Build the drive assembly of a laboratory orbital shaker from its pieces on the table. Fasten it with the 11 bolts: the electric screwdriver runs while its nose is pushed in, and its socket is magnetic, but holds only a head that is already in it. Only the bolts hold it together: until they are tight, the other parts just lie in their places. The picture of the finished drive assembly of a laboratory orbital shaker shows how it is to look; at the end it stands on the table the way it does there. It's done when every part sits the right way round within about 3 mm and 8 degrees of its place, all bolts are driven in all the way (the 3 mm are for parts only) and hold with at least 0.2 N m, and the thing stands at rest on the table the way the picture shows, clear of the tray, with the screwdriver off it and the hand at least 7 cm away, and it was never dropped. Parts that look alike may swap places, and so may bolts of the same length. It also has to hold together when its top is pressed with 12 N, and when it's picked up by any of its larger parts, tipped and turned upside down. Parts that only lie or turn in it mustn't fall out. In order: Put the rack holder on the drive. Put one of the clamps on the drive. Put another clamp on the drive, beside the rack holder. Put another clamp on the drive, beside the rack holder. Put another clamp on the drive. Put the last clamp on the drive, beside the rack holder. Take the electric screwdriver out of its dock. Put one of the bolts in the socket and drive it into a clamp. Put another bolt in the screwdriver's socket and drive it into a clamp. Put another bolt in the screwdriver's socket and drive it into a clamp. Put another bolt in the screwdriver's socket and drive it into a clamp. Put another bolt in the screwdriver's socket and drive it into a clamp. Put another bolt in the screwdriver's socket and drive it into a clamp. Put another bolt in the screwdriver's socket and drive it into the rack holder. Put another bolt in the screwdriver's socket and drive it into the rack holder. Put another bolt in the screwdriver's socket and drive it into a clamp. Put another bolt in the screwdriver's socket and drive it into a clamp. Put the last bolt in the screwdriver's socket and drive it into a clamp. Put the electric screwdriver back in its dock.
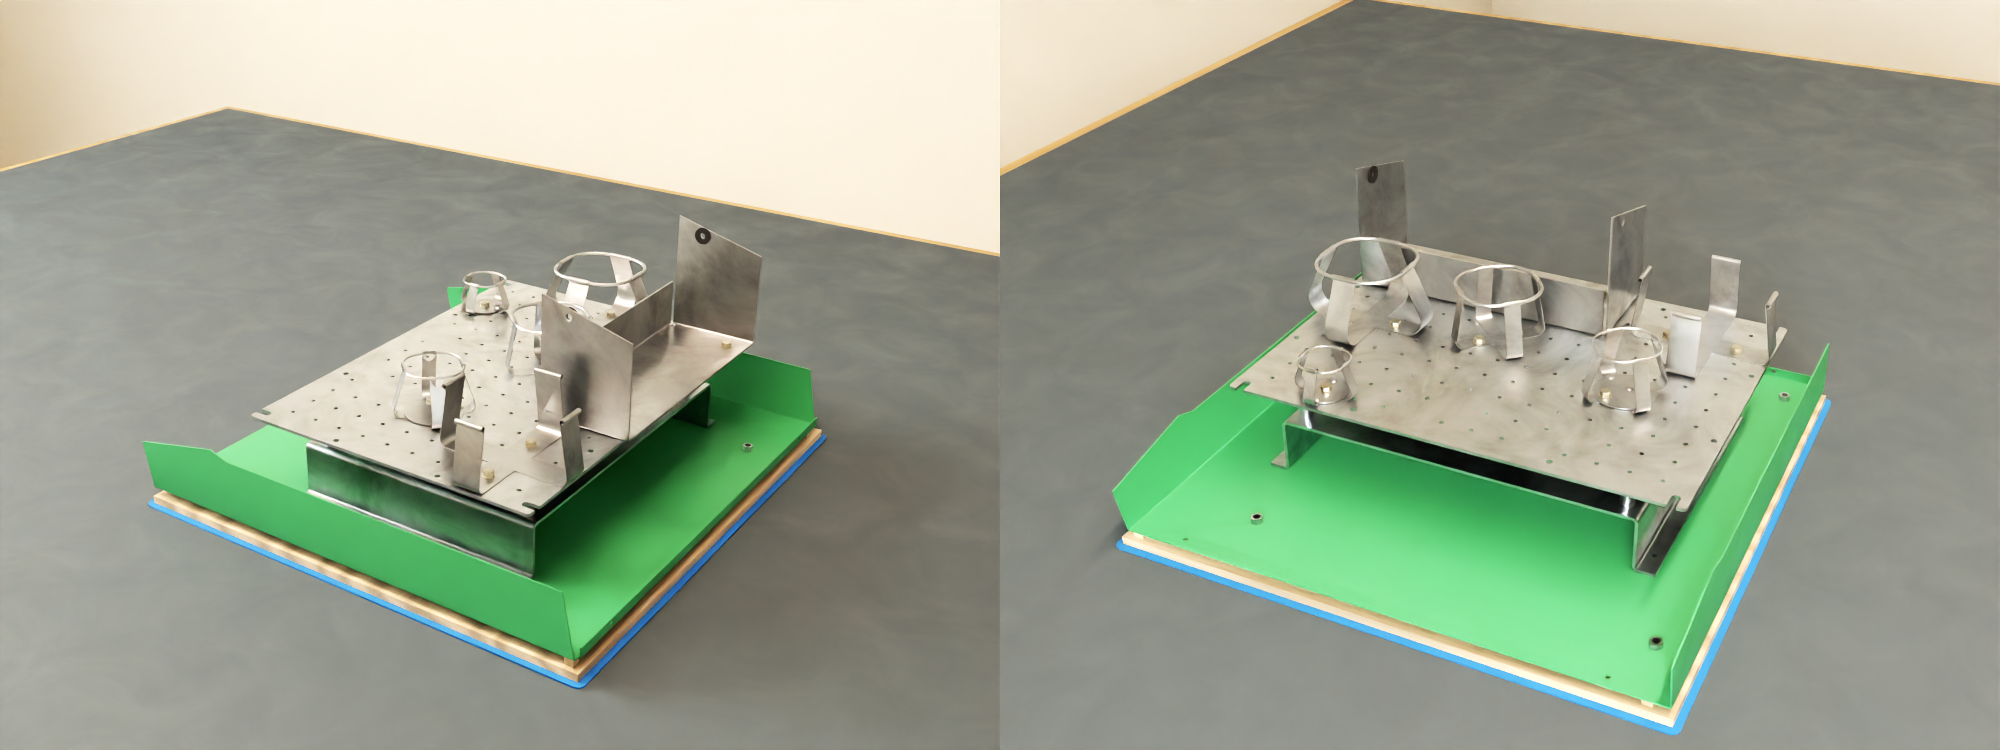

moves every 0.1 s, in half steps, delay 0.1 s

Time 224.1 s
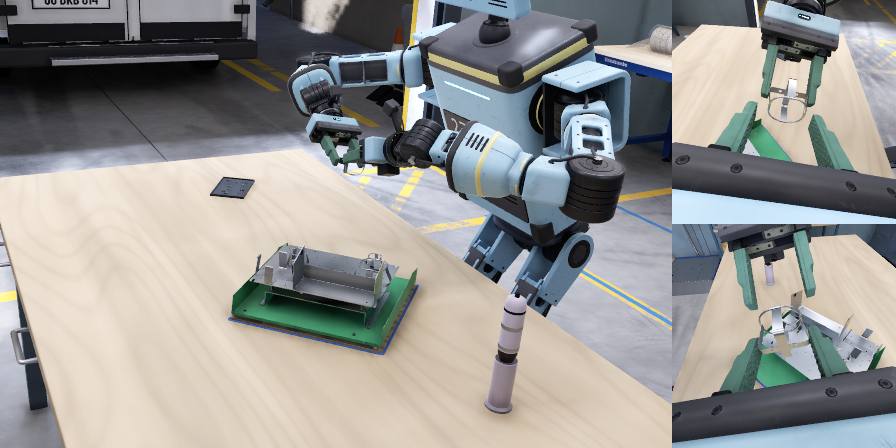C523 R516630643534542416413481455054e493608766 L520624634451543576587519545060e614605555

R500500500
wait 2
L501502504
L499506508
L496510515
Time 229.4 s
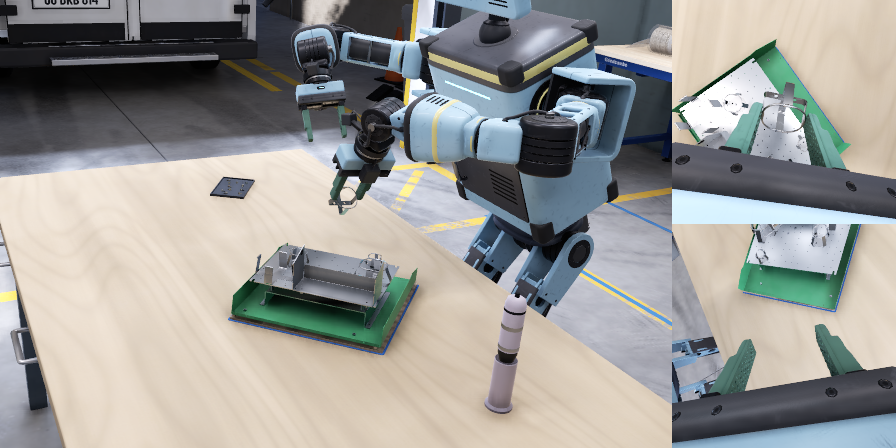C523 R502629690518584449402515490069e504590794 L513644621479594528591508542048e590587565

R474506610552538499500 L489550431434494458500e408462569
R472504611551540503500 L487544435436494460500
R472502611547540506500 L488540443441494463500
R475502598541536507500 L491544459452496472500
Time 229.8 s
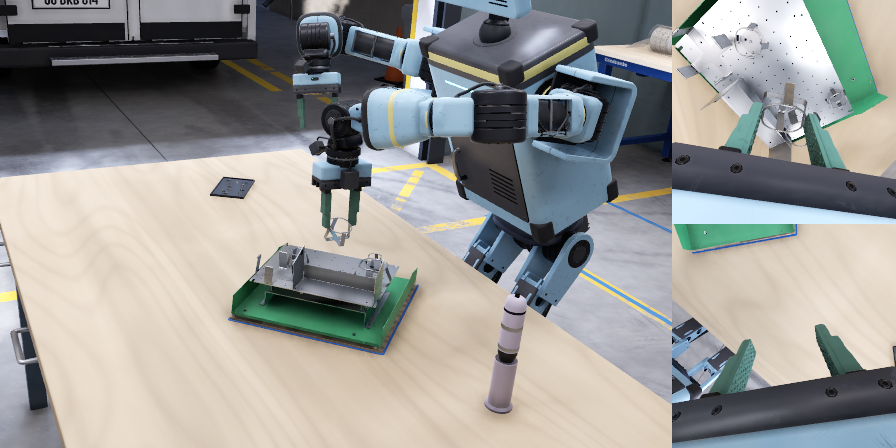C523 R496630714506598479404512525069e509588800 L510654607507598482590501544048e572582580

R479504584535532507500 L494550473467498480500
R484506561527524507500 L498554484483500490500
R491504536517514504500 L499554492494500497500
R494502517510506503500 L502542498e491518507
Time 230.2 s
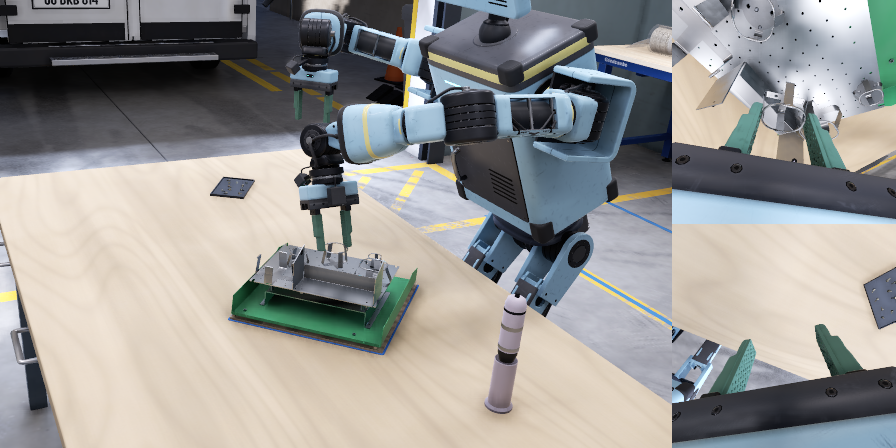C523 R493630728500600498410501543069e511588803 L509665602517593466589500545048e565588587

R499502506504502501500e500494498 L502526500
L502510500500500500500
hold
R500502500
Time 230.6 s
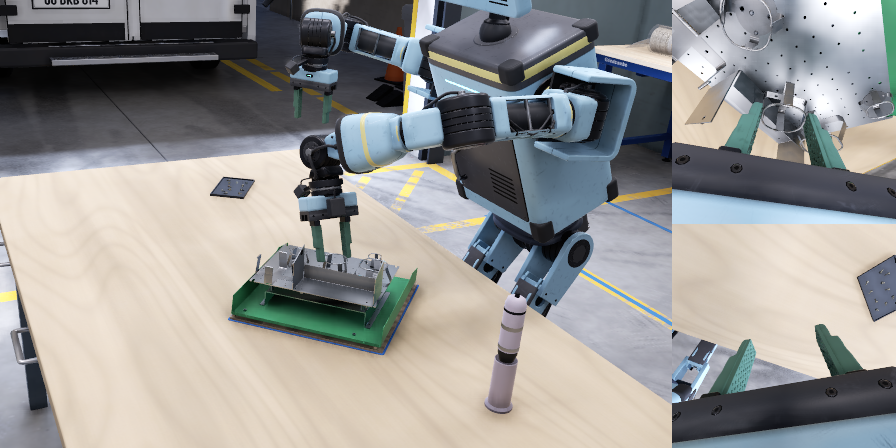C523 R493631729499600500410500544069e511587803 L510668602517593466589500545048e564589588

hold
hold
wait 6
L498502500
L496506501
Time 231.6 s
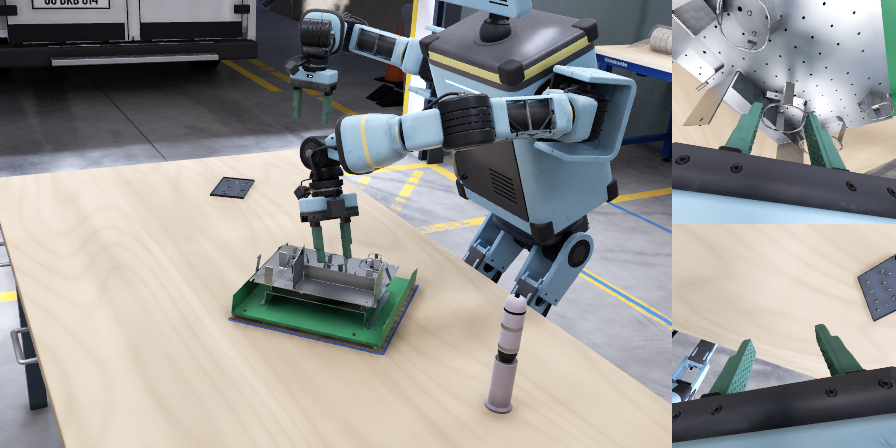C523 R493631728499600500410500544069e511587803 L510668602517593466589500545048e564589588

L498506500
L500506500
L500504502
hold
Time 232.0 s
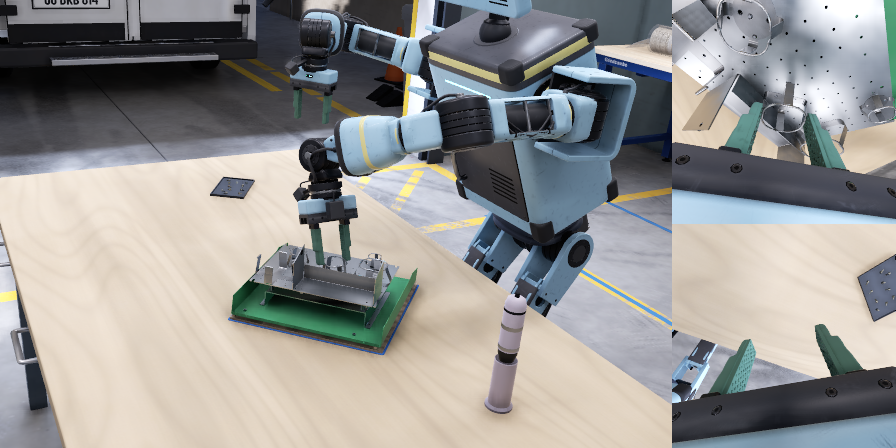C523 R493631728499600500410500544069e511587803 L510670602517593466589500545048e564590588

L500502500
hold
hold
hold
L500504500
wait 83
L500504500500500500514
L500504500500500500507
